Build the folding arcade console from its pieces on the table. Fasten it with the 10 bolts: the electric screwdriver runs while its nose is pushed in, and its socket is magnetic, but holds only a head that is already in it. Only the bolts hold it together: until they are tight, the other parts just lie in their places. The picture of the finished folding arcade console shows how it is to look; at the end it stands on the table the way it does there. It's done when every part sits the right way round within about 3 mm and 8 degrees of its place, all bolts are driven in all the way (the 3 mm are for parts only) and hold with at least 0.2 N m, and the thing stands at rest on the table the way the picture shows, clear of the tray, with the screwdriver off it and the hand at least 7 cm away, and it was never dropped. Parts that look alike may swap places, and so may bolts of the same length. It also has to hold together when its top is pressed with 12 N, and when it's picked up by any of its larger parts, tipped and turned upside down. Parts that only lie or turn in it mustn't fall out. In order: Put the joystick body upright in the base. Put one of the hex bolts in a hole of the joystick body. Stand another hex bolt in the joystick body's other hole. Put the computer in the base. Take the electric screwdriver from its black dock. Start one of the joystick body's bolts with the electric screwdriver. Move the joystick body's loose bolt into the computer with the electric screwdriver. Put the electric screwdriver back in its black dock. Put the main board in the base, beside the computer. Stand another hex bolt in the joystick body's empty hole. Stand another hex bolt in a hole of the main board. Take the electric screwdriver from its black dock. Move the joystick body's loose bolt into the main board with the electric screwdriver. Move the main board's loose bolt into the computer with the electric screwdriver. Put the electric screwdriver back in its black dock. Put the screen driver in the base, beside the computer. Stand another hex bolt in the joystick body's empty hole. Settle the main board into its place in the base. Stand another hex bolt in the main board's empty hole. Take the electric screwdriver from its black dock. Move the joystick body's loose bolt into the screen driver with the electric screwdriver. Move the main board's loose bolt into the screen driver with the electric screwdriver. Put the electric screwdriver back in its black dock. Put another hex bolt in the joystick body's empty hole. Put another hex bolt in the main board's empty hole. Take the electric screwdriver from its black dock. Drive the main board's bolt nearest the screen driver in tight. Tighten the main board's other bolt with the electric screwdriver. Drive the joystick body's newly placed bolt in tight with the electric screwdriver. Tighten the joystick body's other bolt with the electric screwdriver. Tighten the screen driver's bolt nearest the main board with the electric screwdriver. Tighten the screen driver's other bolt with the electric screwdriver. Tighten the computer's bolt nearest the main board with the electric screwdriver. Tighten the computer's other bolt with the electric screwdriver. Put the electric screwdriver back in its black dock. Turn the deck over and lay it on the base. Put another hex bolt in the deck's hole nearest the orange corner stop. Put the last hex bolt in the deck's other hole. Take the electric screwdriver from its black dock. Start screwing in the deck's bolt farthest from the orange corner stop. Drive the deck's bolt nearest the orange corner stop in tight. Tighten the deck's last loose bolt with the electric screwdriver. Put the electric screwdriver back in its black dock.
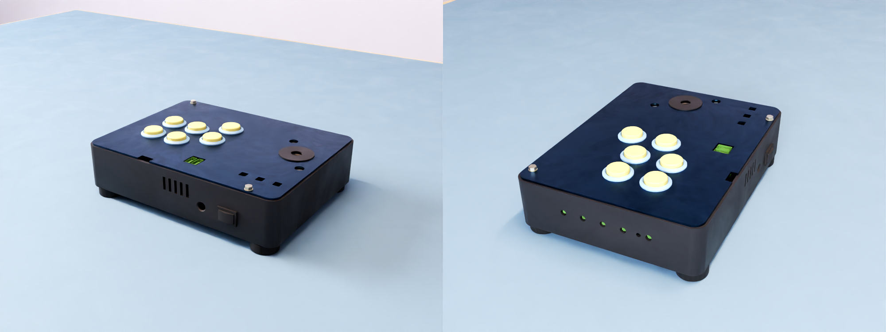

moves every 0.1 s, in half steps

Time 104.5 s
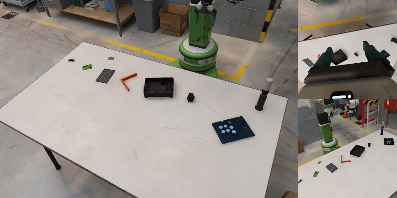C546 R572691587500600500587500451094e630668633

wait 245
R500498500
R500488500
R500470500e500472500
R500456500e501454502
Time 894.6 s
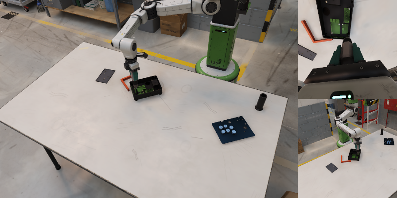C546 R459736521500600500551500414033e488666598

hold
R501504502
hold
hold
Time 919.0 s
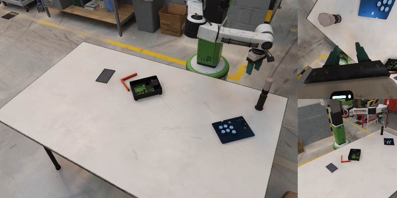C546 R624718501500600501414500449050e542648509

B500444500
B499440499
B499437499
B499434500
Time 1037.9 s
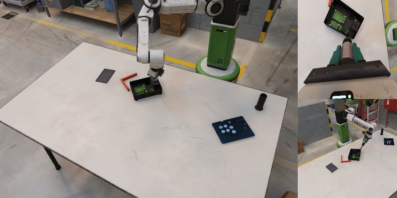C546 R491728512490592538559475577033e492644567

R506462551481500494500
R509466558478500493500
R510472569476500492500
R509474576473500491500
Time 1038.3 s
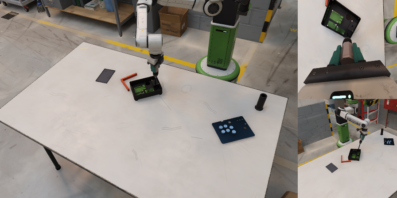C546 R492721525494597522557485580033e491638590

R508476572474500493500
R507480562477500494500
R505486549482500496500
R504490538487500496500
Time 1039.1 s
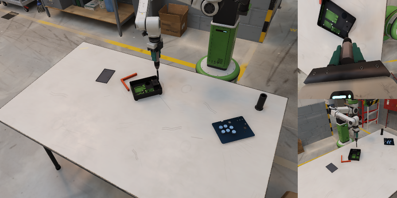C546 R494718542500600500557500582033e498638622

hold
hold
hold
hold
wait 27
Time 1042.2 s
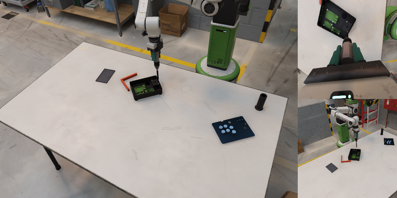C546 R494718542500600500557500582033e498638622

R501500502500506500500e499508503
R501502502500516500500
R501506502500526500500
R501508502500532500500
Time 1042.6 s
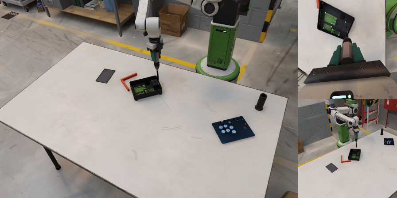C546 R494719543500600500568500573033e497639622

R501508502500534500500
R501506502500536500500
R501508502500536500500
R501508502500536500500
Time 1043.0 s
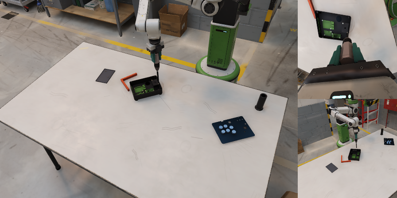C546 R494722543500600500585500553033e497639622

R501508502500536500500
R501508502500536500500
R501510502500532500500
R500512500500528500500
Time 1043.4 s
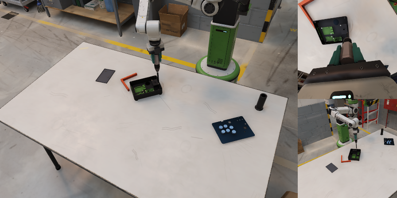C546 R494724543500600500595500530033e497639621

R500512500500520500500
R500512500
R500508500500502500500
hold
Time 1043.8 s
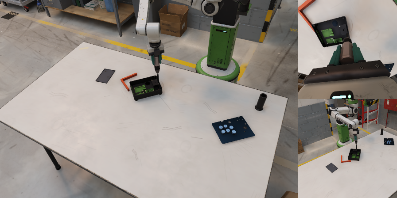C546 R494727543500600500597500523033e496640621

R501500502
R501500502
hold
R500500500
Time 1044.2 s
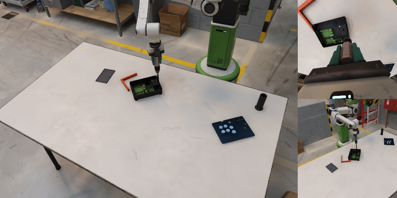C546 R494727543500600500597500523033e496641621

hold
hold
R500500500
hold
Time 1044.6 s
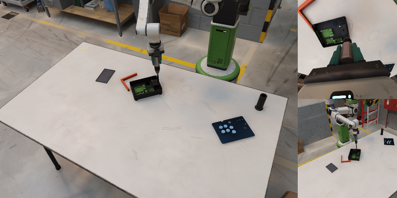C546 R494728543500600500597500524033e496641621

R501500502500486500500
R501500502500468500500
R500500500500458500500
R500500500500456500500
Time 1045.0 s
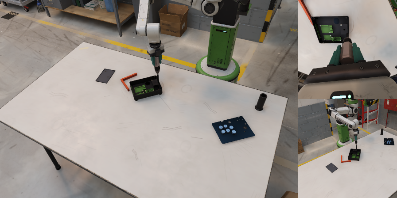C546 R494728543500600500589500546033e496641621

R502500499500456500500
R502500499500456500500
R502500499500454500500
R500500500499454498500
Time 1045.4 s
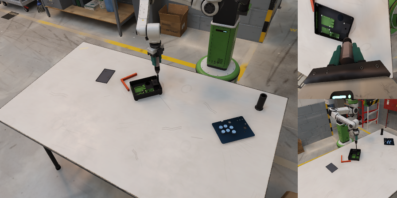C546 R494728543500600501569500573033e496642621

R500500500499456498500
R502500499499458498500
R502500499499456498500
R502500499499456498500
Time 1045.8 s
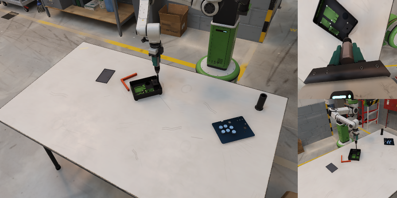C546 R494728543500600501542499591033e496643621

R502500499499456498500
R503500501499456498500
R502500499499456498500
R502500499499456498500
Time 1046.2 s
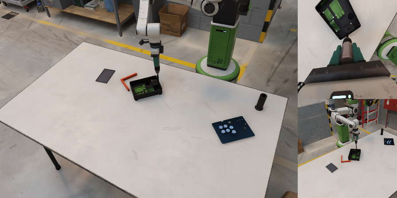C546 R494728543499600501510499599033e496643621

R502500499499456498500
R502500499499456498500
R502500499499456498500
R502498499499456498500
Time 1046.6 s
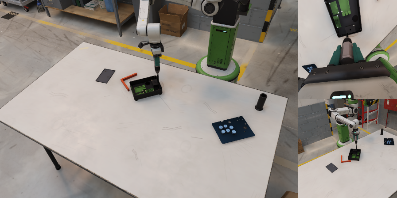C546 R494728543499600501477499597033e496644621

R502500499499456498500
R502500499499456498500
R502500499498456496500e501516506
R503500501498456496500
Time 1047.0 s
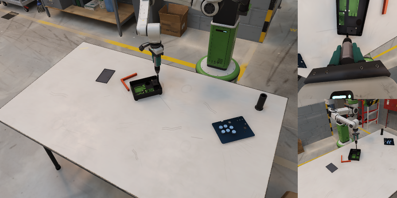C546 R494728543499600500447499585033e496645622

R501500502499456498500
R503500501499456498500
R502500499501456497500
R502500499501456497500
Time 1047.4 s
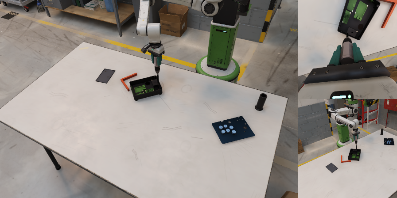C546 R494728543499600500422499563033e496646622

R500500500499470498500
R500500500
R499500498
hold
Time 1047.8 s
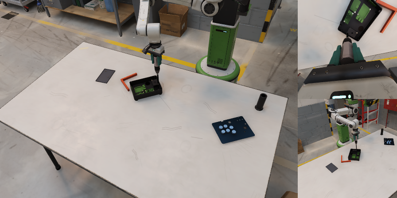C546 R494728543499600500417499555033e496647622

R499500498499500498500
R497500499
R497500499
hold
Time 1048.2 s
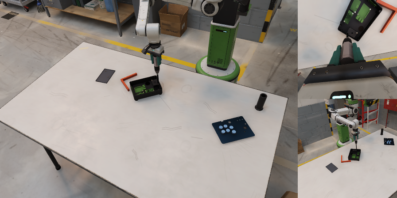C546 R494728543500600501417500555033e496647622

hold
hold
hold
hold
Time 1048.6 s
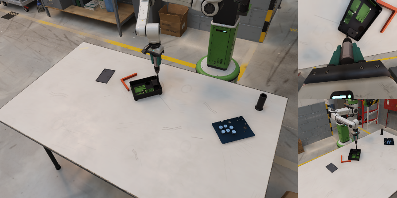C546 R494728543500600501417500555033e496647622

hold
hold
hold
hold
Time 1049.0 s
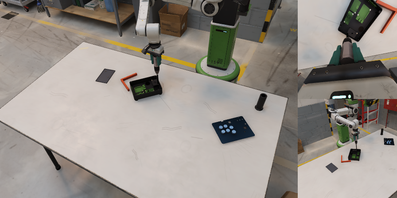C546 R494728543500600500417500555033e496647622

hold
hold
hold
hold
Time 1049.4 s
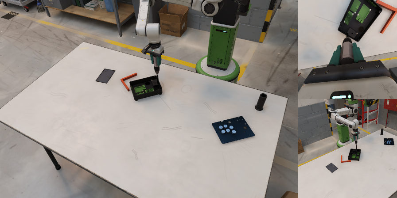C546 R494728543500600500417500555033e496647622

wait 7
R500496500
hold
R500494500
hold
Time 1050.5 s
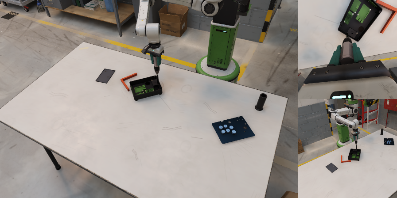C546 R494728543500600500417500555033e496647622

hold
R500500500
hold
hold
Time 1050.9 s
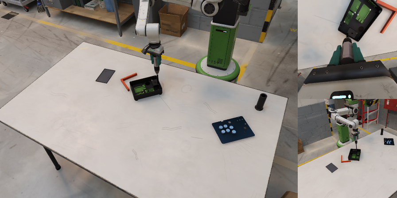C546 R494728543500600500417500555033e496647622

R502498499
R502500499
hold
hold
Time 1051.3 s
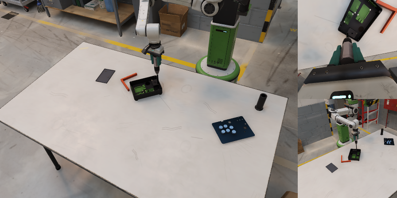C546 R494728543500600500417500555033e496647622

hold
hold
hold
hold
